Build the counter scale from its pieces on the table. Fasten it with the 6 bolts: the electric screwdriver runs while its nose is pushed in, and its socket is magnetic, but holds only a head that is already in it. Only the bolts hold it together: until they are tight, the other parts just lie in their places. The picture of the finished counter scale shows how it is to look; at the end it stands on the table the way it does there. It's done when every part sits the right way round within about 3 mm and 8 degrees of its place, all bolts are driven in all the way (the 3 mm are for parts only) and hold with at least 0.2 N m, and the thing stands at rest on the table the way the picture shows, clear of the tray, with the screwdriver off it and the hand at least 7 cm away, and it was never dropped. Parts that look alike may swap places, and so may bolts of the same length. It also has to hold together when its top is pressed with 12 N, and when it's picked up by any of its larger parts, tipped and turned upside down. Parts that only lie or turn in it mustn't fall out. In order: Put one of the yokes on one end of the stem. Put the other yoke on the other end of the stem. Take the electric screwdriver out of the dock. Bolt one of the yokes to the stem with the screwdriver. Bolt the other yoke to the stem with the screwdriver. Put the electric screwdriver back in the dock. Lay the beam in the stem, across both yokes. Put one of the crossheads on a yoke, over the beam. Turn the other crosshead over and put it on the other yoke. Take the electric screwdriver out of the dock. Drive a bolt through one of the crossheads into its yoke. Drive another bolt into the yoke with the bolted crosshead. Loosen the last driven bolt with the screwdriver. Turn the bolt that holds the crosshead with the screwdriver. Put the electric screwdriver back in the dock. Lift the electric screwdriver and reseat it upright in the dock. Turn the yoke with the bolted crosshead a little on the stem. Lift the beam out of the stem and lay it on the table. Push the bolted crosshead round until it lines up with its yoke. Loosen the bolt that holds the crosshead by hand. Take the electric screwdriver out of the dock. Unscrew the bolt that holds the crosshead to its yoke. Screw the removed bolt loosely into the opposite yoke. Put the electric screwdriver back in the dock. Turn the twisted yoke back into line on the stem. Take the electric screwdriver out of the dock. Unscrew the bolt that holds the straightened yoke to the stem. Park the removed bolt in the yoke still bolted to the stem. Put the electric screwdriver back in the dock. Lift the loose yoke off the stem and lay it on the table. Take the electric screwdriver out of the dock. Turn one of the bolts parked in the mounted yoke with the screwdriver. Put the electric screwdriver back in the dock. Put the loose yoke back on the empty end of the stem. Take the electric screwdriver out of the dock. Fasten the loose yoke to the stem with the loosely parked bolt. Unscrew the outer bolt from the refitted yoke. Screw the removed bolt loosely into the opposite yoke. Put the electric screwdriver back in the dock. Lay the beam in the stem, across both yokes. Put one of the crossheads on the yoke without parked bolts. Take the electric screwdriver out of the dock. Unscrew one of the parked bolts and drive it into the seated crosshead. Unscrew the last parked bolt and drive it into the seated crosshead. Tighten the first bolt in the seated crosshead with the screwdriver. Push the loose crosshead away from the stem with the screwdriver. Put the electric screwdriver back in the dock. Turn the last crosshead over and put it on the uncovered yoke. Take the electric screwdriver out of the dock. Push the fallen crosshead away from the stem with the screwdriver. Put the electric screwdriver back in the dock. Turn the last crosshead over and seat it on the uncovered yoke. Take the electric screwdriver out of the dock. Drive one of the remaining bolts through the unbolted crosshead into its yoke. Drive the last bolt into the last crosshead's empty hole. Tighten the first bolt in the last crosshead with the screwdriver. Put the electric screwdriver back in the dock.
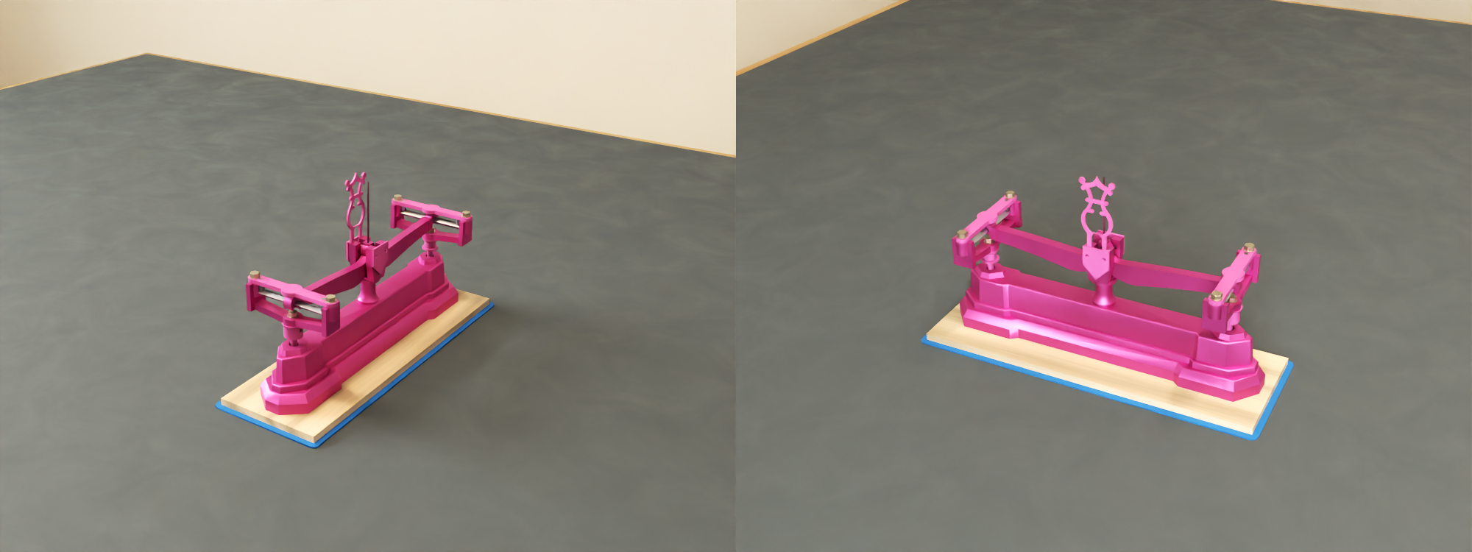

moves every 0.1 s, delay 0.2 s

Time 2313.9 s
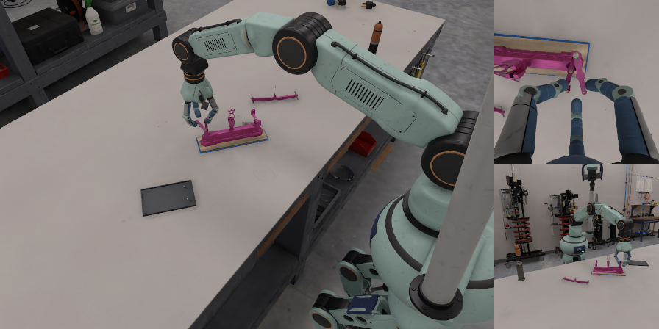C546 R460692478500600501401500514032t500476647i521512646m480512646e528602430

hold
Rt500500499
hold
hold
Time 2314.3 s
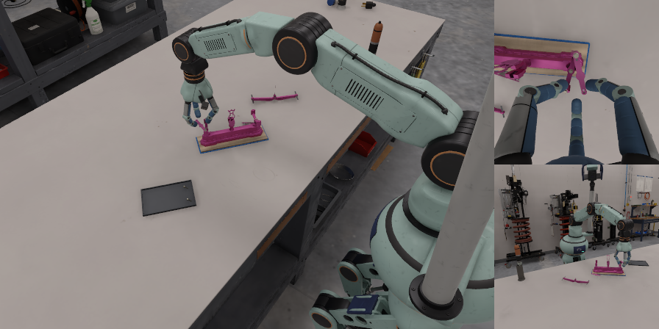C546 R460692478500600501401500514032t500476647i521512646m480512646e528602430

hold
hold
hold
hold
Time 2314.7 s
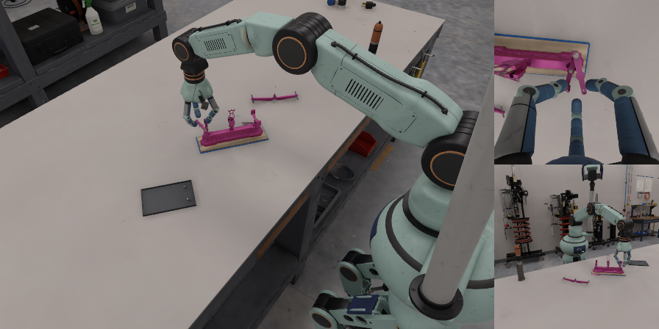C546 R460692478500600501401500514032t500476646i521512646m480512646e528602430

hold
hold
hold
Rt500501500
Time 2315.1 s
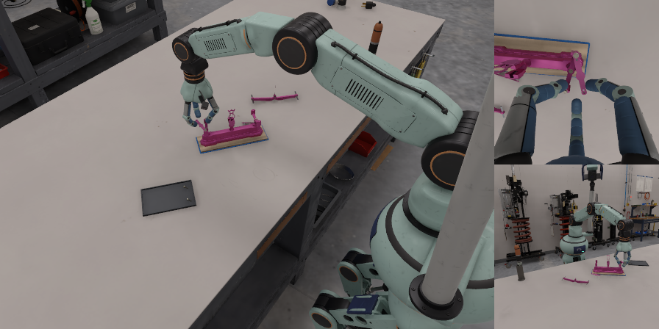C546 R460692478500600501401500514032t500476646i521512646m480512646e528602430

hold
hold
hold
hold
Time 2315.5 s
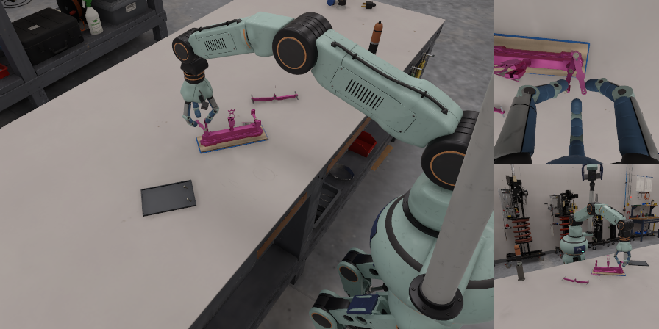C546 R460692478500600501401500514032t500476646i521512646m480512646e528602430

hold
hold
hold
hold
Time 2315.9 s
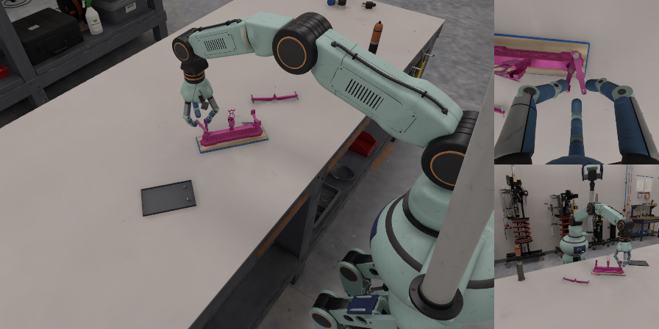C546 R460692478500600501401500514032t500476646i521512646m480512646e528602430

hold
hold
hold
hold
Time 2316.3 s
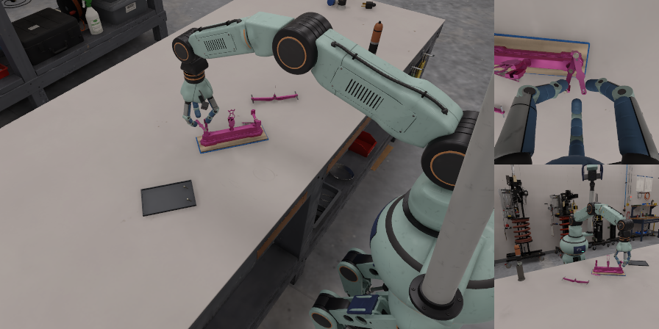C546 R460692478500600501401500514032t500476646i521512646m480512646e528602430

hold
hold
Rt500500501
hold
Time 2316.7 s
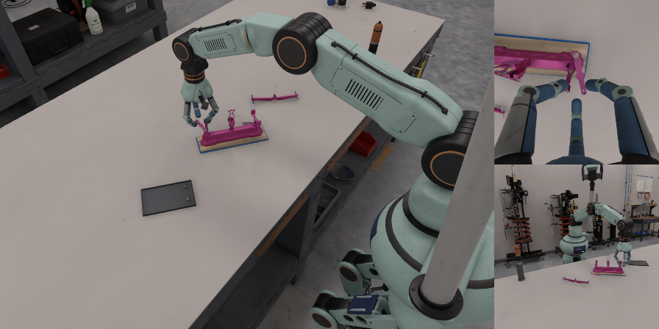C546 R460692478500600501401500514032t500476646i521512646m480512646e528602430

hold
hold
Rt500501499
hold
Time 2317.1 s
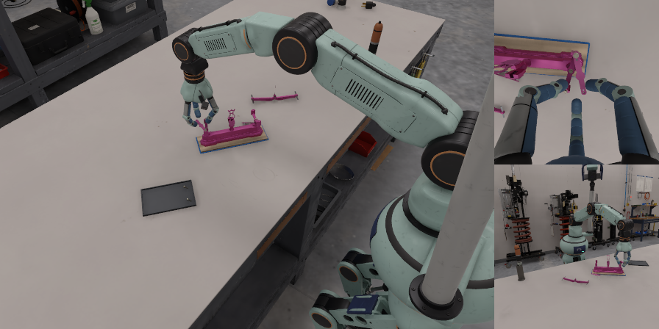C546 R460692478500600501401500514032t500476647i521512646m480512646e528602430

hold
hold
hold
hold
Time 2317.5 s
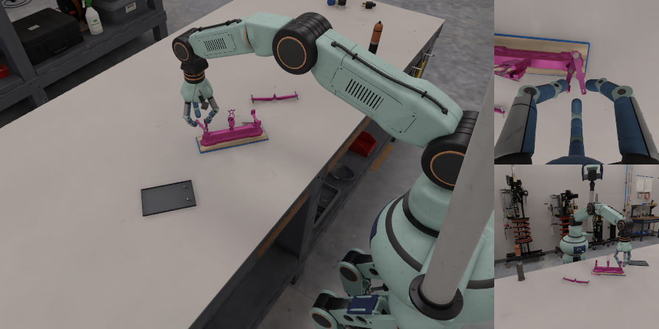C546 R460692478500600501401500514032t500476647i521512646m480512646e528602430

hold
R499500500500498500500
R498500499500495500500
R496500499500492500500
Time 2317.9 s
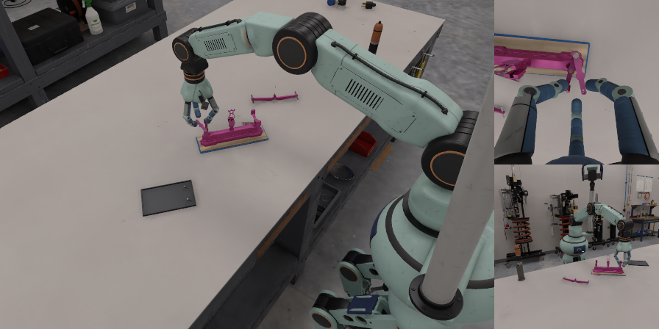C546 R460692478500600501401500513032t500476647i521512646m480512646e527603430

R495499499500490500500
R495500498500489500500
R495500498500489500500
R495500498500489500500
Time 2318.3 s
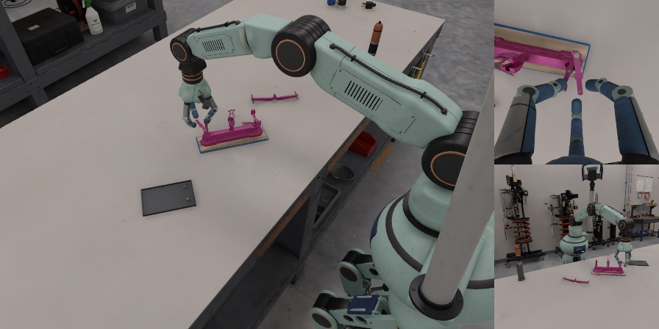C546 R458692477500600500400500499033t500474647i521512646m480512646e527604429

R495500498500489500500t500503499
R496501497500489500500
R496501496500489500500t500499500
R496499496500489500500
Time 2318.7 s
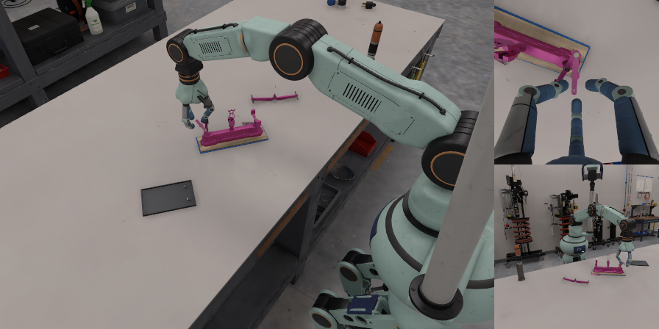C546 R456692475500600500402500482031t500477646i521512646m480512646e526606429

R496499496500488500500
R496500496500487500500
R496500495500487500500
R496500494500486500500t500501500
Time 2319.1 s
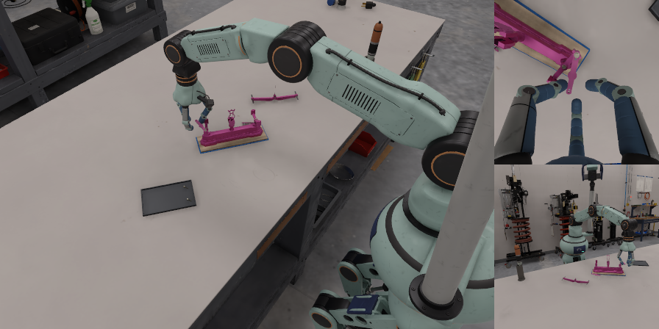C546 R454692474500600500407500464032t500475647i521512646m480512646e525607428

R496500494500486500500
R497500494500487500500
R498500494500487500500
R498500495500489500500
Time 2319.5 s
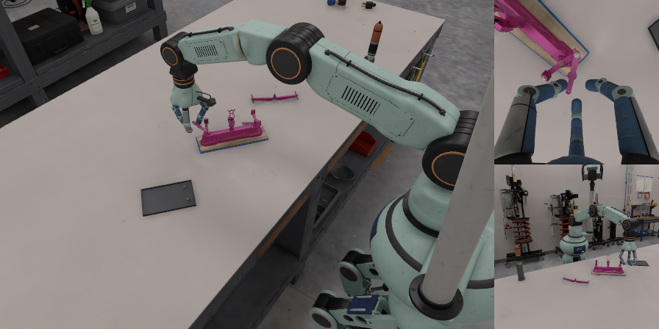C546 R453692471500600500415500448032t500475647i521512646m480512646e524607427

R498500497500492500500
R499500498
hold
hold
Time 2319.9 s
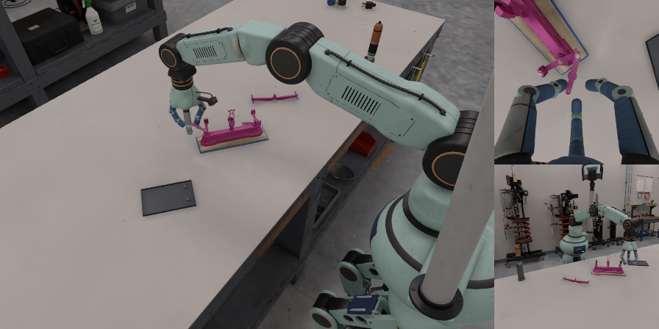C546 R452692470500600500423500436032t500475647i521512646m480512646e524606426

Rt500502499
hold
hold
hold
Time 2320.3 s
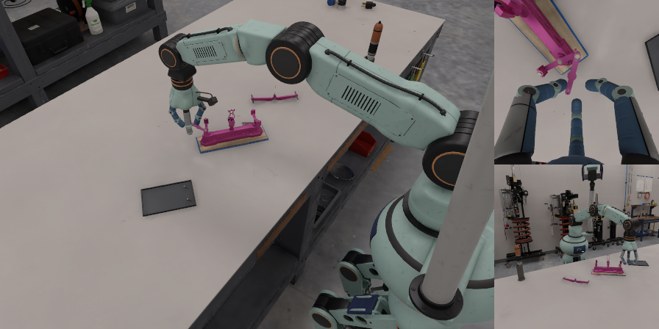C546 R452692470500600500423500436032t500475647i521512646m480512646e524606426

hold
R500500501500502500500t500503499
R500500502500505500500
R501500503500508500500
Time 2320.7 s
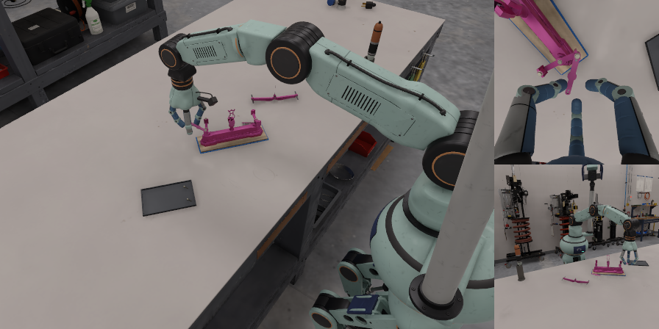C546 R452692470500600500422500437032t500475647i521512646m480512646e524606426

R502500504500510500500t500502500
R502500504500511500500
R503500504500511500500t500499500
R503500505500511500500t500498500
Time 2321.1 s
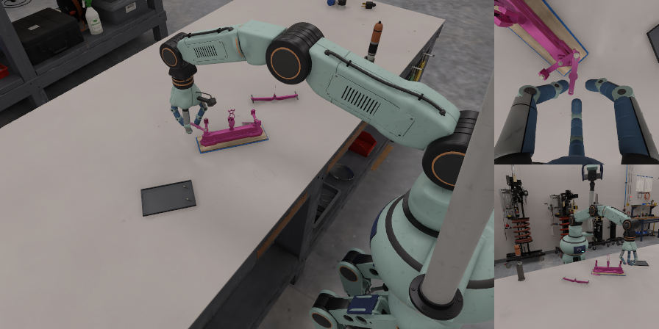C546 R453692471500600500414500448031t500478646i521512646m480512646e524606427

R503500505500510500500
R503500505500510500500
R503500505500511500500
R503500503500509500500
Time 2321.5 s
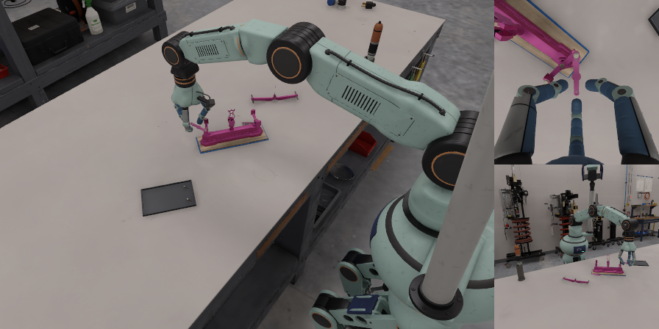C546 R454692473500600500407500463032t500476646i521512646m480512646e525606428

R502500502500506500500
R501499501
hold
hold
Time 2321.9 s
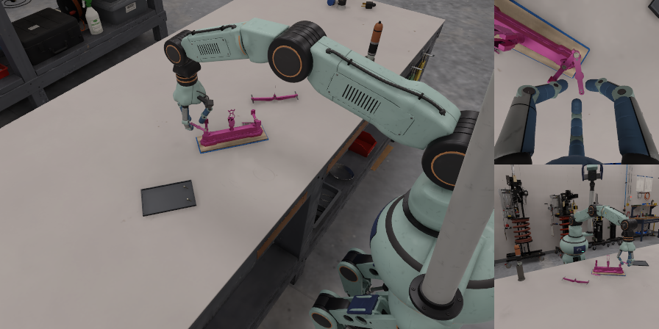C546 R455692474500600500404500472032t500476646i521512646m480512646e525606428

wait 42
R500500500500501500500
hold
hold
R500500501500501500500
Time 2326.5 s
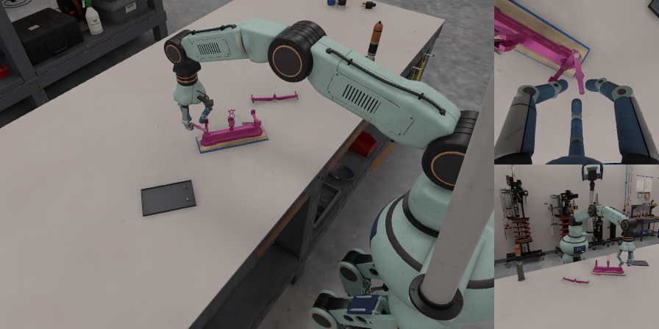C546 R455692474500600500404500473032t500476646i521512646m480512646e525606428

hold
R501500500500501500500
R501500500
hold
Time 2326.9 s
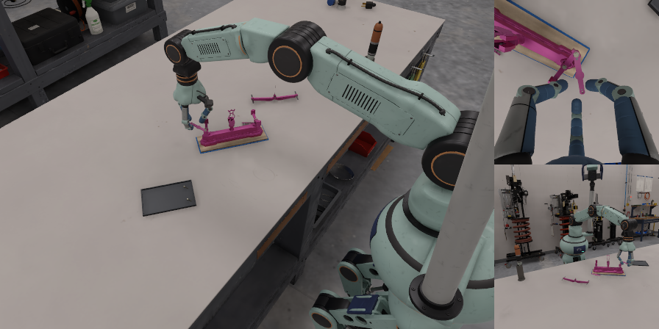C546 R455692475500600500403500474032t500476646i521512646m480512646e525606428

hold
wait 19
R500500500500501500500
R500500501500502500500
hold
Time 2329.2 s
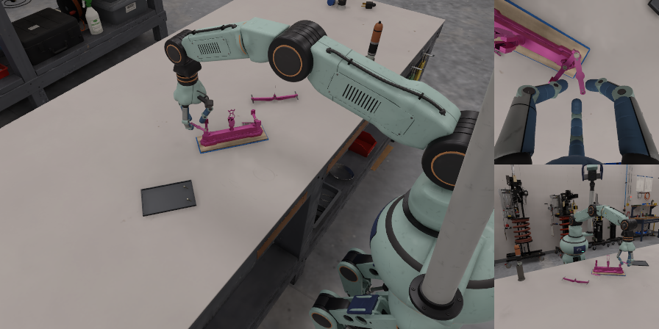C546 R455692475500600500403500475032t500476646i521512646m480512646e525606428

R501500500500501500500
hold
hold
hold
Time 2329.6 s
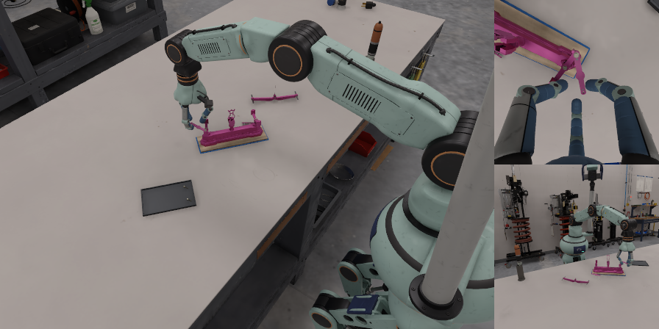C546 R455692475500600500403500477032t500476646i521512646m480512646e525606429

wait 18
R500500500500501500500
R500500501
R501500501500501500500
hold
R500500500500501500500
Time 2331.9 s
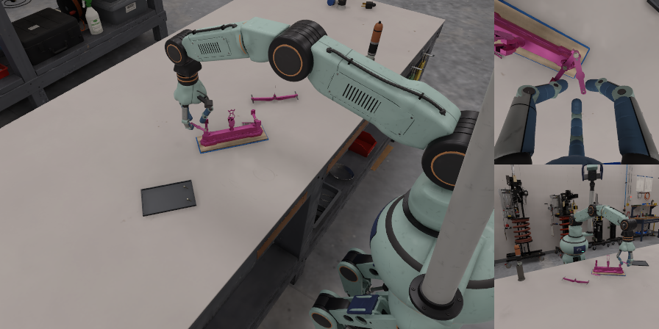C546 R455692475500600500403500478032t500476646i521512646m480512646e525606429

hold
hold
hold
hold
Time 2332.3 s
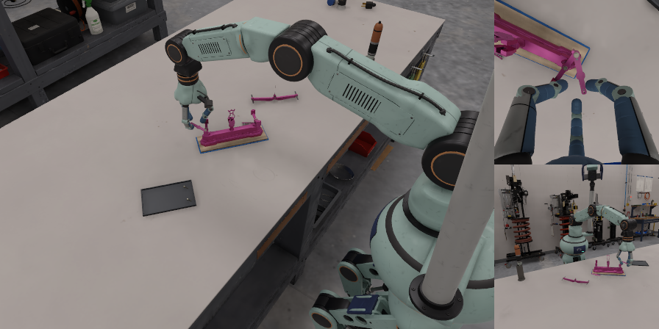C546 R455692475500600500402500479032t500476646i521512646m480512646e525606429

hold
hold
hold
hold
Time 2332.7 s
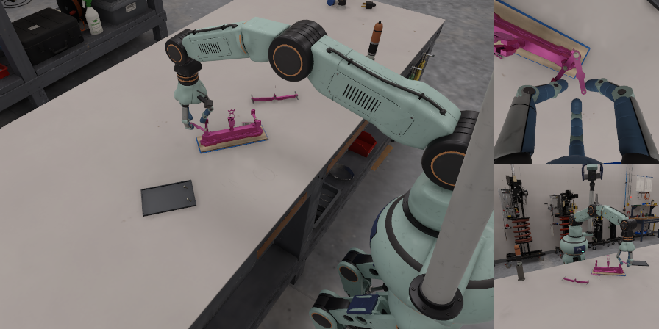C546 R456692475500600500402500479032t500476646i521512646m480512646e525606429

hold
hold
hold
hold
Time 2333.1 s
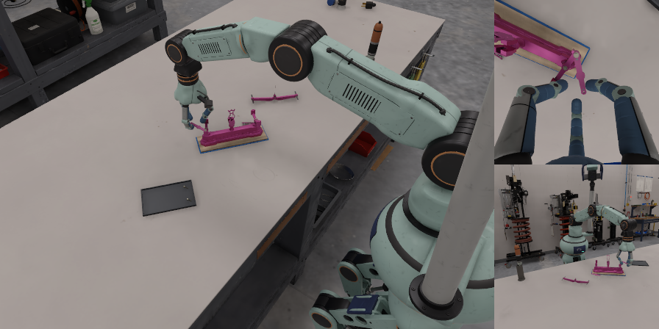C546 R456692475500600500402500479032t500476646i521512646m480512646e525606429

hold
hold
hold
hold
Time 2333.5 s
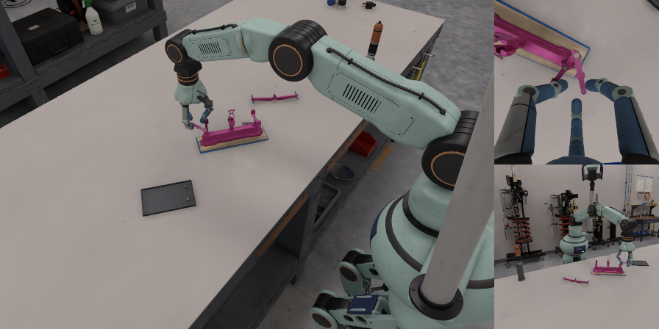C546 R456692475500600500402500479032t500476646i521512646m480512646e525606429

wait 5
R500501501500501500500
R501501501
R501500500500501500500
hold
R500500500500501500500i500499500
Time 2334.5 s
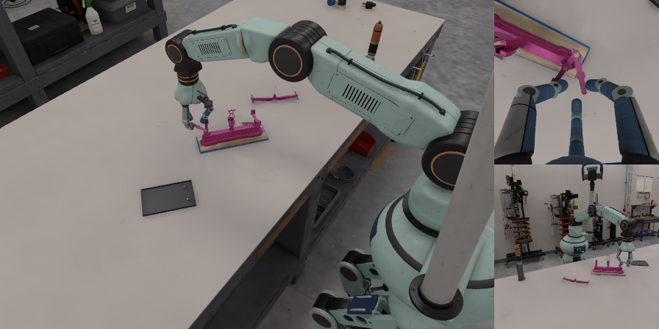C546 R456692475500600500402500480032t500476646i521513646m480512646e526606429

hold
hold
hold
hold
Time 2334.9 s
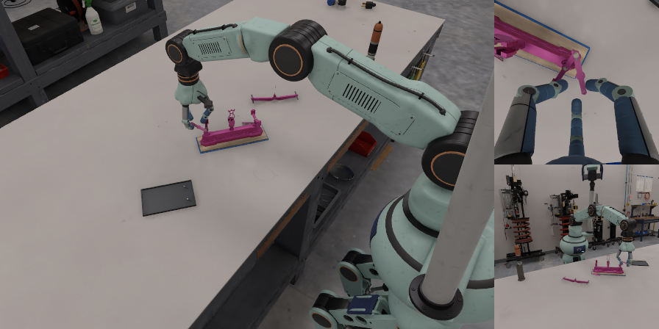C546 R456692475500600500402500481032t500476646i521512647m480512646e526606429

hold
hold
hold
hold
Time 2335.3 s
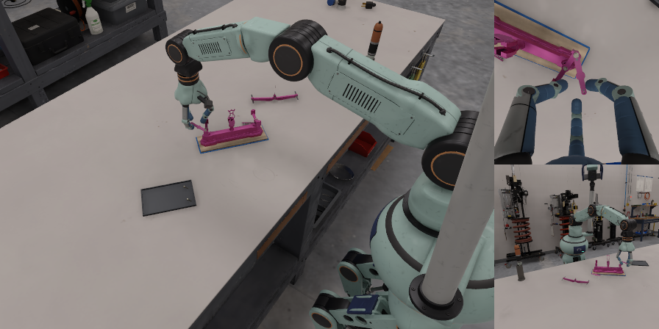C546 R456692475500600500402500481032t500476646i521512647m480512646e526606429

hold
hold
hold
hold
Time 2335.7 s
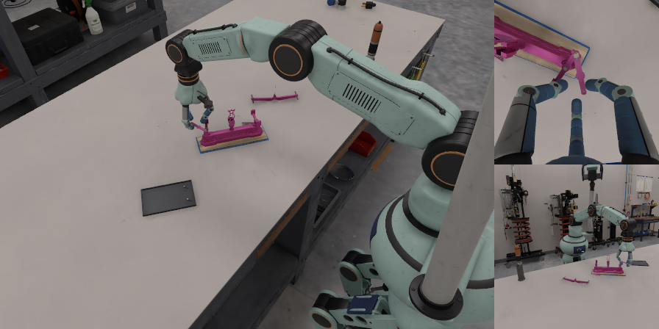C546 R456692475500600500402500481032t500476646i521512647m480512646e526606429

hold
hold
hold
hold
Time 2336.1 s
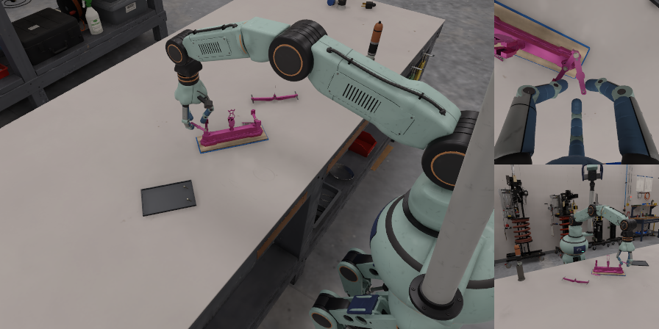C546 R456692475500600500402500481032t500476646i521512646m480512646e526606429

hold
hold
hold
hold
